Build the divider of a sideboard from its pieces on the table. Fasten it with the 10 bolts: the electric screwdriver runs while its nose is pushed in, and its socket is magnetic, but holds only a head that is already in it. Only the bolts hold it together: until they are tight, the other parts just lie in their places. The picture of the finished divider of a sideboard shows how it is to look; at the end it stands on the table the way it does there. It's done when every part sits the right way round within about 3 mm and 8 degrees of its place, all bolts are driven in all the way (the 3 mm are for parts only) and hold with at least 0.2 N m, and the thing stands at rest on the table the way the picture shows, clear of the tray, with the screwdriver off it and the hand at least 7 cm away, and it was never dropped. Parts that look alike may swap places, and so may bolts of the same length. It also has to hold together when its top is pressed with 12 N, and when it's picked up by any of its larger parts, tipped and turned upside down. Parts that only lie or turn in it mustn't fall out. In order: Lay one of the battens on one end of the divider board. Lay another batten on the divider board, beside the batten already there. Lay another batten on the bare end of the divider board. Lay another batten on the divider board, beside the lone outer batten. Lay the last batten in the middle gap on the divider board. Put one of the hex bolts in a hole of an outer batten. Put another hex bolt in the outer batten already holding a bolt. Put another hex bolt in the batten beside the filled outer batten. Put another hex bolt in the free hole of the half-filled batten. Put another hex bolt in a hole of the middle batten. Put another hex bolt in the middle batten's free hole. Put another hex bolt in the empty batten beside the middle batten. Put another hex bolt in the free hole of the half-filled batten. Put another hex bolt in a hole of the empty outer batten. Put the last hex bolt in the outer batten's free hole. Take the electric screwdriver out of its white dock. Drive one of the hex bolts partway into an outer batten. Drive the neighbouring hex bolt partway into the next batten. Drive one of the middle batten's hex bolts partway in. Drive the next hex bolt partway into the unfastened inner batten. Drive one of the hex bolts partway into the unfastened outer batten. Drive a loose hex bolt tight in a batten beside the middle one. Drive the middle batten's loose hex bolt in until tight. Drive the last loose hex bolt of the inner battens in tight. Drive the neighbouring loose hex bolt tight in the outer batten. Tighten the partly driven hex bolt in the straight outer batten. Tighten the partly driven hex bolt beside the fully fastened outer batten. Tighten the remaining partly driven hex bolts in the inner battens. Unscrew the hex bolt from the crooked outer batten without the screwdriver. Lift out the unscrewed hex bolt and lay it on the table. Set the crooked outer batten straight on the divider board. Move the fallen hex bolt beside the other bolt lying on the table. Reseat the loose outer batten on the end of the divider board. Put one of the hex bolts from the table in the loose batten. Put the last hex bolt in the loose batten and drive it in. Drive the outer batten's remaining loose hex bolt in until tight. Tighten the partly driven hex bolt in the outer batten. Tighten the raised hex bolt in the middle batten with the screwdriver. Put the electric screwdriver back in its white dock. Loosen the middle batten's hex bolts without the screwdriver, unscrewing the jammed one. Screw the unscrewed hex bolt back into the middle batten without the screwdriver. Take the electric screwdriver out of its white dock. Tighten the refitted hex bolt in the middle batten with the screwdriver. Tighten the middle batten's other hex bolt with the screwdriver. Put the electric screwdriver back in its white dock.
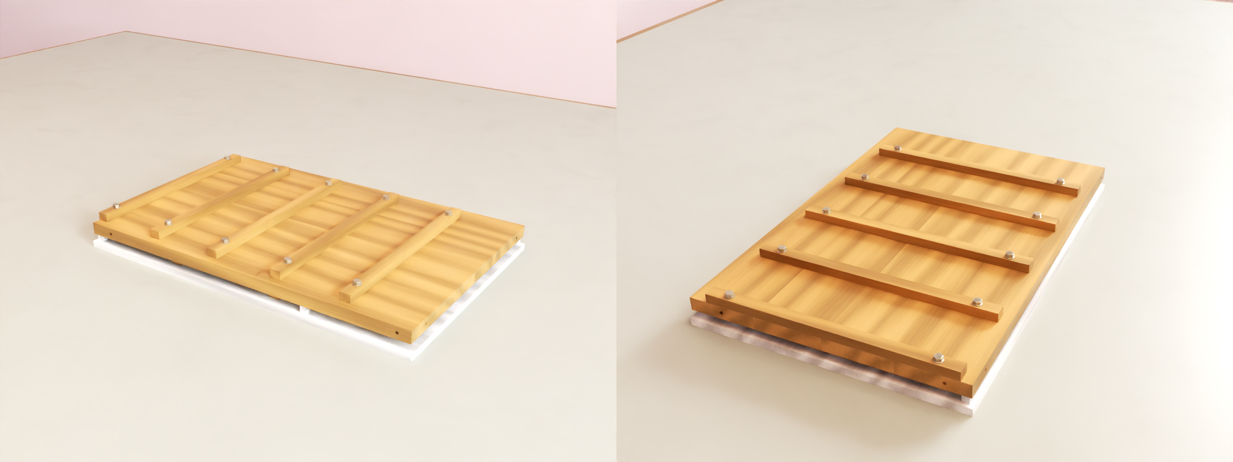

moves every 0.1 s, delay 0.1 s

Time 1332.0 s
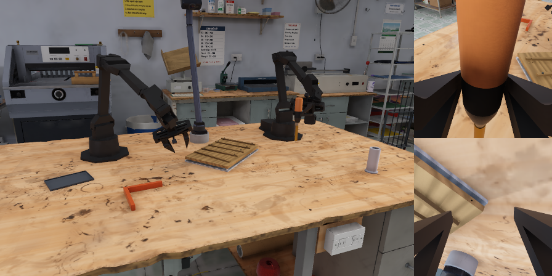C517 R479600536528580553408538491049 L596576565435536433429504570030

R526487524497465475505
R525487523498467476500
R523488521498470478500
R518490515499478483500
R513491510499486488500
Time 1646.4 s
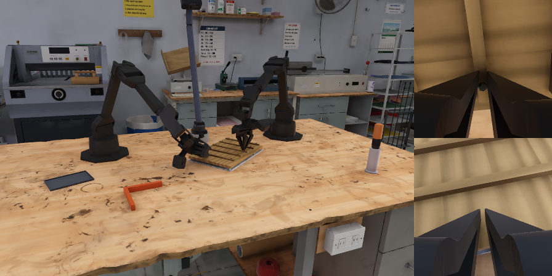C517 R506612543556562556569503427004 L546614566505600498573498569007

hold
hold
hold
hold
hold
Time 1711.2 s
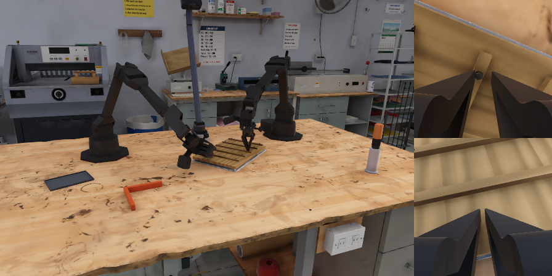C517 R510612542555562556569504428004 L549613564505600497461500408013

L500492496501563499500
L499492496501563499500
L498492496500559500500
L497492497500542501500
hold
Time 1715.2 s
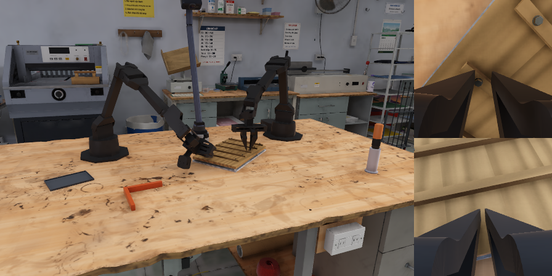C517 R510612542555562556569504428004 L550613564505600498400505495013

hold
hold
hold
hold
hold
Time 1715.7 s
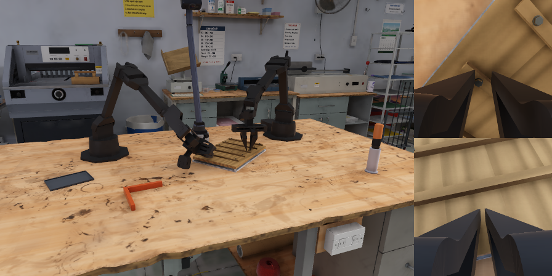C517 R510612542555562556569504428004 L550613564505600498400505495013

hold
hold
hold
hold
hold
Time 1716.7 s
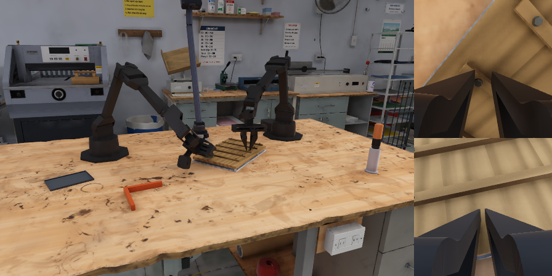C517 R510612542555562556569504428004 L550613564505600498400505495013

hold
hold
hold
hold
hold
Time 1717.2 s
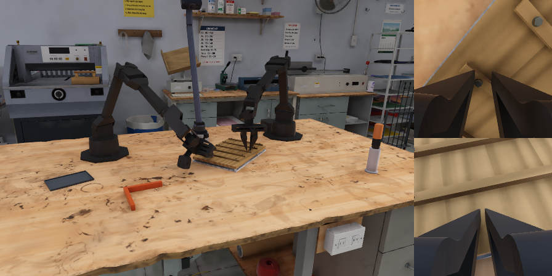C517 R510612542555562556569504428004 L550613564505600498400505495013

hold
hold
hold
hold
L497491497498502502500
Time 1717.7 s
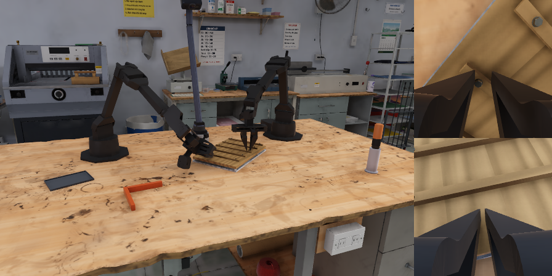C517 R510612542555562556569504428004 L550613564505600498400505495013

L499489497497504502500
L500488497497507502500
L500488497497510502500
L500488498498511501500
L500488497497510501500
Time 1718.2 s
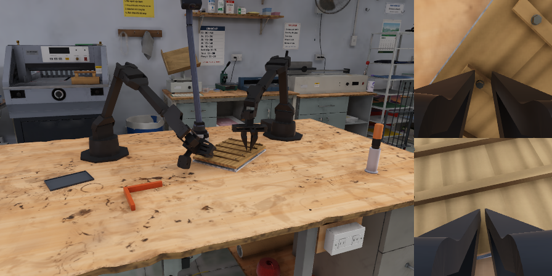C517 R510612542555562556569504428004 L550613564505600498400505502013

L500488497497508501500
hold
L499488497498502502500
L498490498
L497491498
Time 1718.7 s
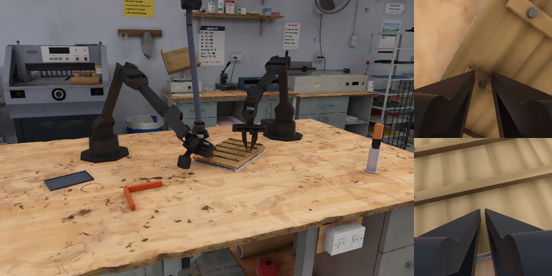C517 R510612542555562556569504428004 L551614564506600497401506512013

hold
hold
hold
hold
hold
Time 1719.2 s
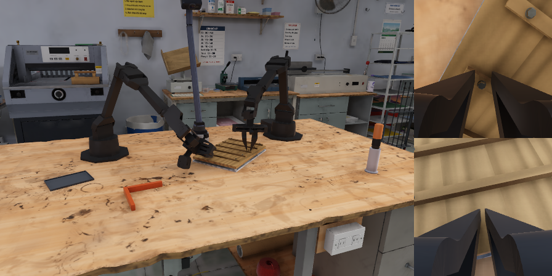C517 R510612542555562556569504428004 L550614564505600498401506512013

L498491498498500502494
hold
hold
L496491498498500502497
hold
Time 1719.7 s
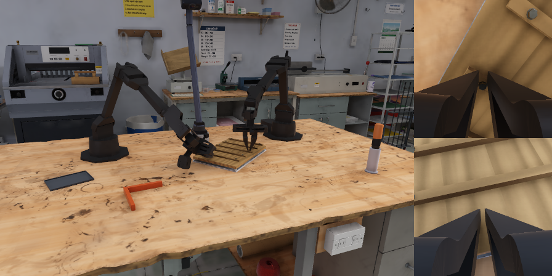C517 R510612542555562556569504428004 L551614564505600498401506512007

hold
L496490497498500502505
hold
L495490497498500502507
L495490497497501502505
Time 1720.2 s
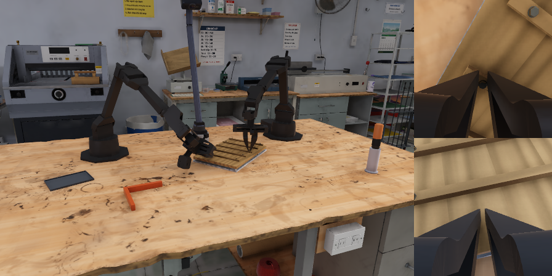C517 R510612542555562556569504428004 L551614564506600498401506511007

hold
L494490497497501502507
L494490497498500502504
L495490498498500502500
L494490497
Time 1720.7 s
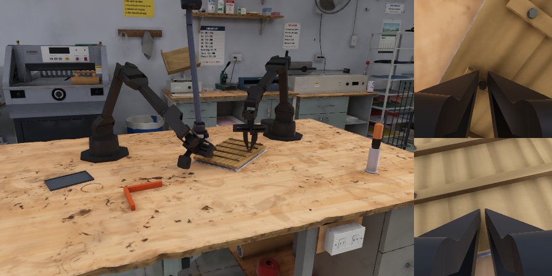C517 R510612542555562556569504428004 L551614564506600498401506512007

hold
L494491497497501502505
L495491497
hold
hold
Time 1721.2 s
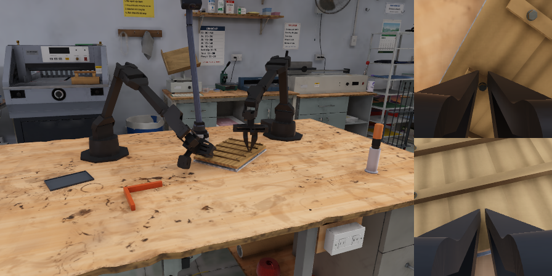C517 R510612542555562556569504428004 L551614564506600498401506512007

hold
hold
L494490498498499502500
L494490498497484503500
L494490498496463504500
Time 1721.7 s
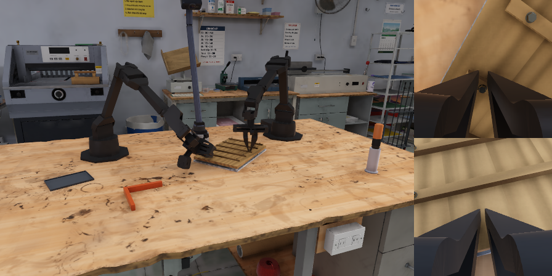C517 R510612542555562556569504428004 L551614564506600498401506512007

L494490498495446504500
L493490498495440504500
L493490498495439504500
L490490500495438505490
L490490500495438505505
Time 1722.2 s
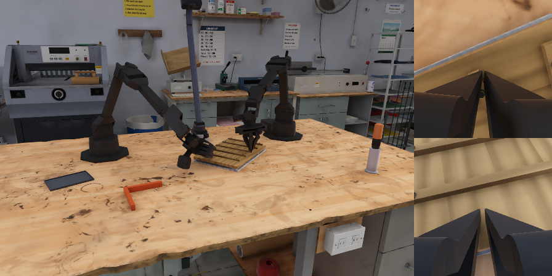C517 R510612542555562556569504428004 L552614563506600498423503436002

L491490500494438504500
R503491499499500498500 L498493497499519501500
L498493498501541500500
hold
hold
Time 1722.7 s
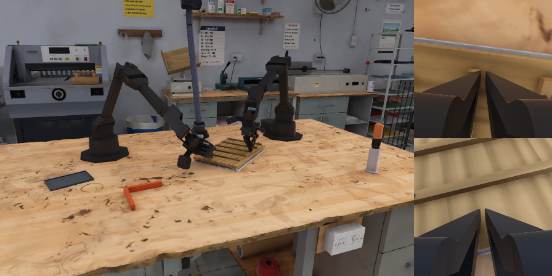C517 R510612542555562556569504428004 L552614563506600498439502420004

hold
hold
L498493497498500501516
hold
hold
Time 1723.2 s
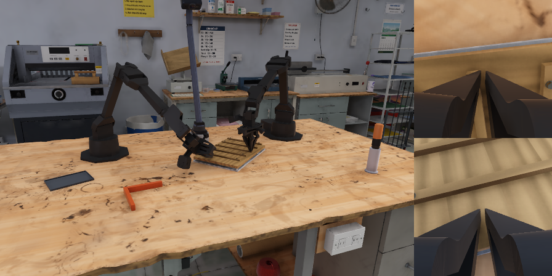C517 R510612542555562556569504428004 L552614563506600498431503428007

hold
hold
hold
hold
hold
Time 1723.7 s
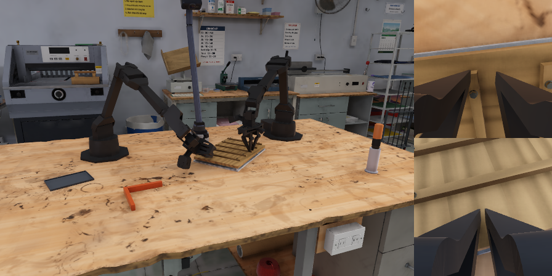C517 R510612542555562556569504428004 L552614563506600498431503428020

hold
hold
hold
hold
hold
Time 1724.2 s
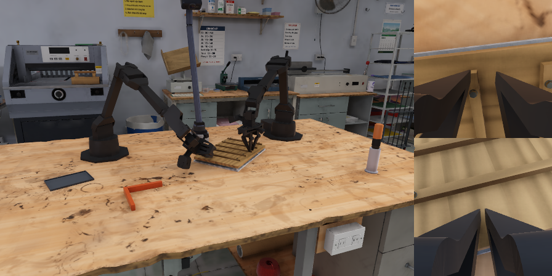C517 R510612542555562556569504428004 L552614563506600498431503428020

hold
hold
R503492499
R501498499499500499500
R499504499500500501500
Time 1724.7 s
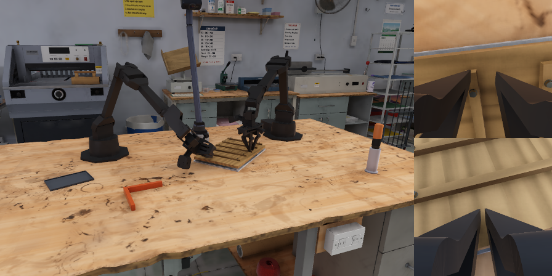C517 R510612542555562556569504428004 L552614563506600498431503428020

R497508499499500502500
R496511499
R496511499499500503500
R495512500
hold
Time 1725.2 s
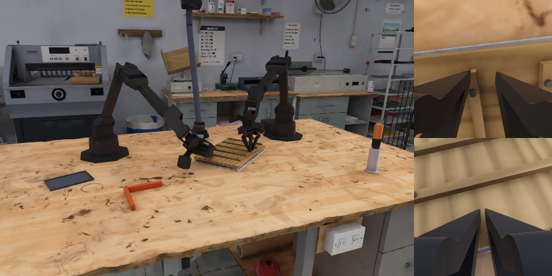C517 R510612542556562556569504427004 L552614563506600498431503428020

hold
hold
hold
L498493497498500501503
L498488497498501502500
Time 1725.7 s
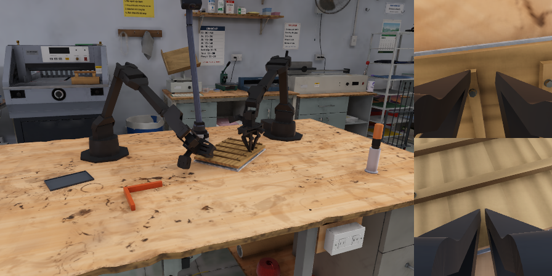C517 R510612542556562556568504427004 L552614563506600498431503428020

L497483496497502502491
L497479496497505502500
L496476496497509502500
L494476496497520502500
L494479496498530502500
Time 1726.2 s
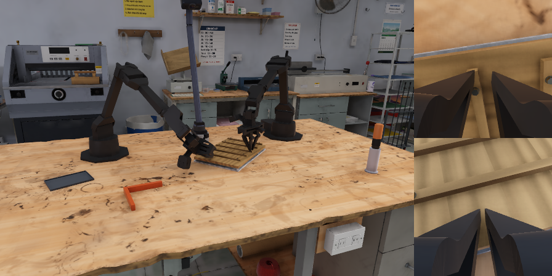C517 R510612542556562556568504427004 L552613563507600498428504431014

L493481497498538502500
L493482497499540502500
L492482497498541501500
L492482497498541501500
L492482497498535501500
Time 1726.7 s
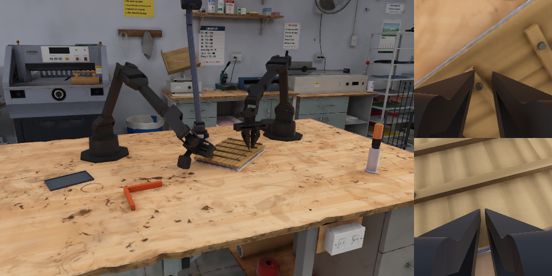C517 R510612542556562556568504427004 L552611564506600498403505475014

L493482497498528502500
L495482496497517502500
hold
hold
hold
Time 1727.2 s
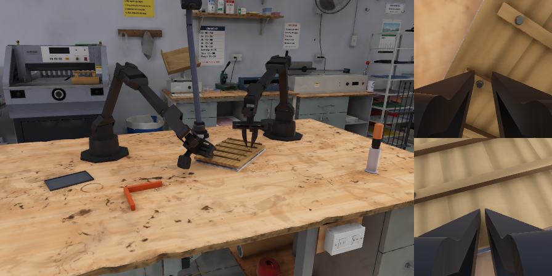C517 R510612542556562555568504427004 L551610564506600498401506512014

hold
hold
hold
hold
hold
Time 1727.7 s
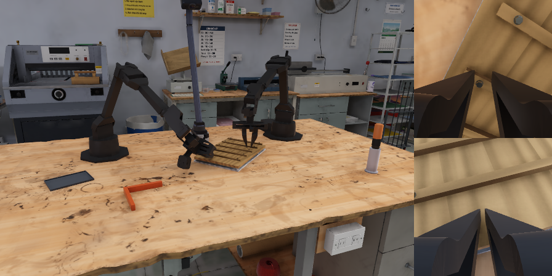C517 R510612542556562555568504427004 L551610564506600498401506513014

hold
hold
hold
hold
hold
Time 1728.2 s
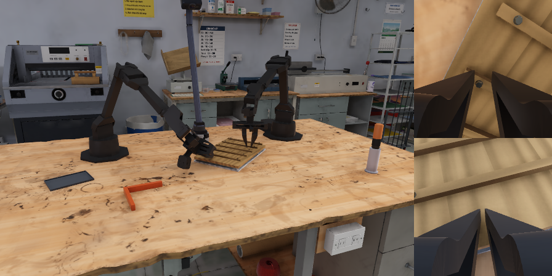C517 R510612542556562555568504427004 L551610564506600498401506513014

L496486497
L497488498
L498491500497500502500
L499493501
L499493501
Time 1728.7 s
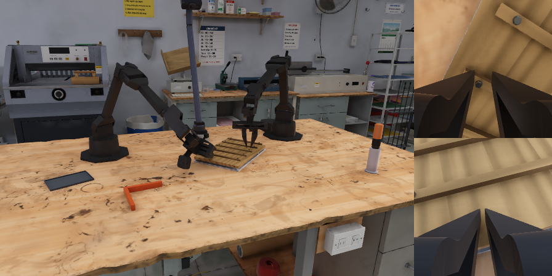C517 R510612542556562555568504427004 L551610564506600498401506513014

L499493501
L499493501
L499493501497500503500
L498493500
L498492500
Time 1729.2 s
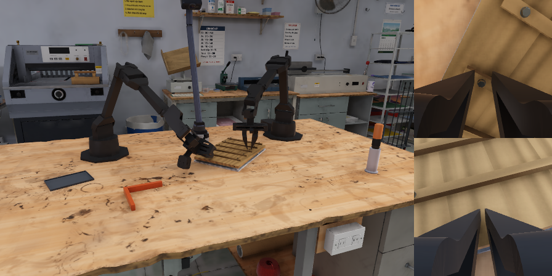C517 R510612542556562555568504427004 L551613566506600498401506513014

L498492499
L498492498498500502500
L498492497
hold
hold
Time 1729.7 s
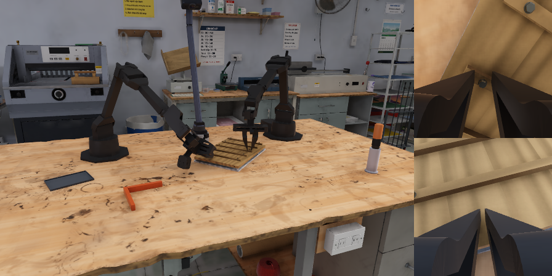C517 R510612542556562555568504427004 L551614566506600498401506513014

hold
hold
hold
L498492496498500501493
hold
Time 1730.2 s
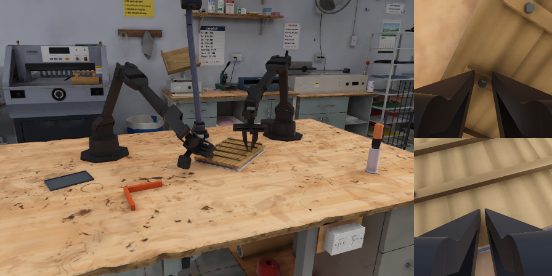C517 R510612542556562555568504427004 L551614566506600498401506513014

hold
hold
hold
L498492496498500502497
hold
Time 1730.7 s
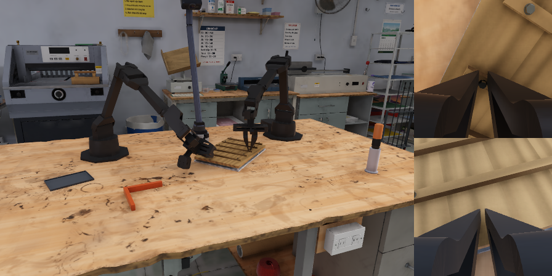C517 R510612542556562555568504427004 L552614566506600498401506513007

hold
L497492497
L497492497498500502503
hold
hold
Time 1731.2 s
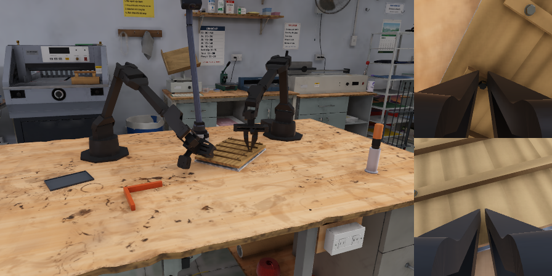C517 R510612542556562555568504427004 L552614566506600498401506513009

L496492497498501502497
R503491499499500498500 L498493497498500501500
hold
hold
hold
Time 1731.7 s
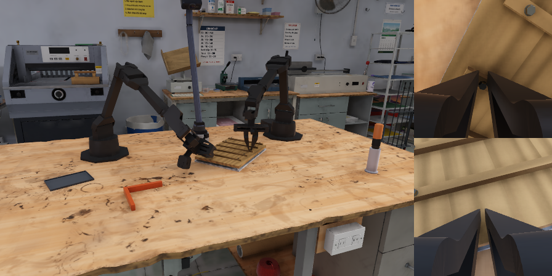C517 R510612542556562555568504427004 L552614566506600498401506513007

hold
hold
L497493498499500502513
hold
hold
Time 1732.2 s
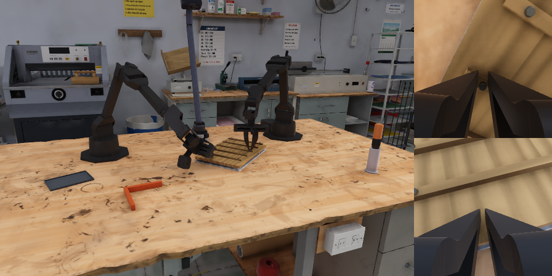C517 R510612542556562555568504427004 L552614566506600498401506512012

hold
L498493497498500501500
hold
hold
hold
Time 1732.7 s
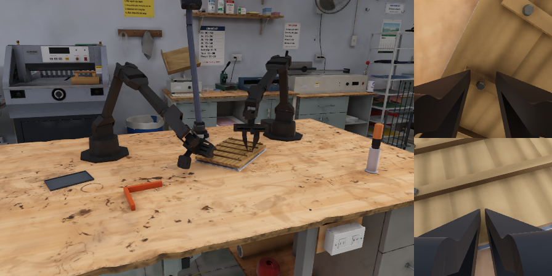C517 R510612542556562555568504427004 L552614566506600498401506513020

hold
hold
hold
hold
hold
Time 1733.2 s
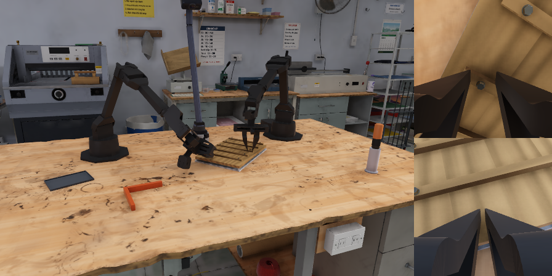C517 R510612542556562555568504427004 L552614566506600498401506513020

hold
hold
R503492498
R501497499499500499500
R499504499500500501500
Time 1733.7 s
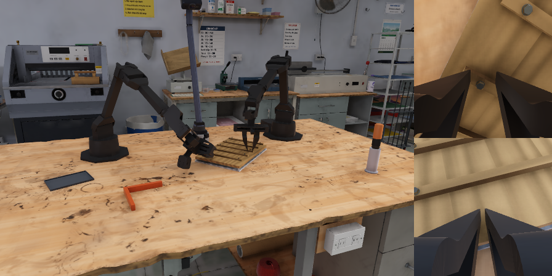C517 R510612542556562555568504427004 L552614566506600498401506513020

R497508500499500502500
R496511500
R496512500499500503500
hold
hold
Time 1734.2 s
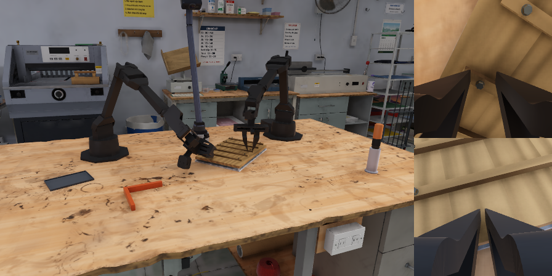C517 R511612542556562555568504427004 L552614566506600498401506513020

hold
hold
hold
L497493497498500501503
L497488496498500502500
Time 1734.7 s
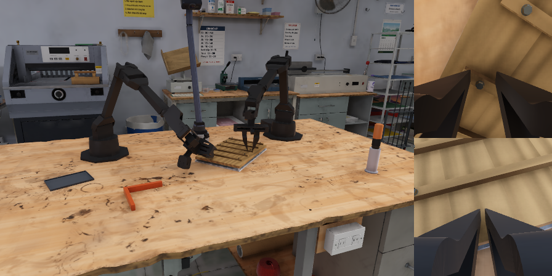C517 R511612542556562555568504426004 L552614566506600498401506513020

L495483496497500503491
L494479496
L493475496
L493474496
L492475496
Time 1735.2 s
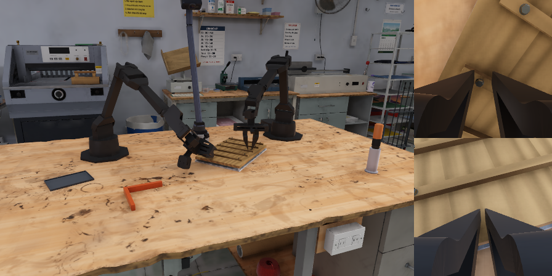C517 R511612542556562555568504426004 L552613566506600499401506512014

hold
L494482496496500503500
hold
hold
hold
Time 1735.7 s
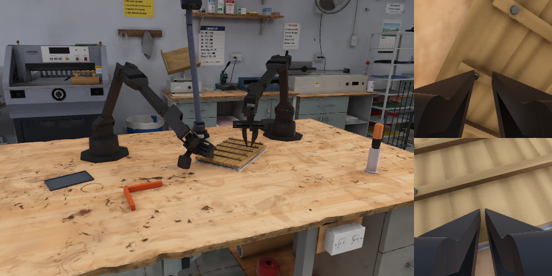C517 R511612542557562555568504426004 L551610566506600498401506513014

hold
hold
hold
hold
hold
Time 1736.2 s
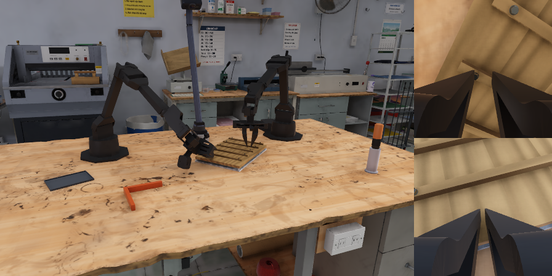C517 R511612542557562555568504426004 L551610566506600498401506513014

hold
hold
hold
hold
L496488497497500503500
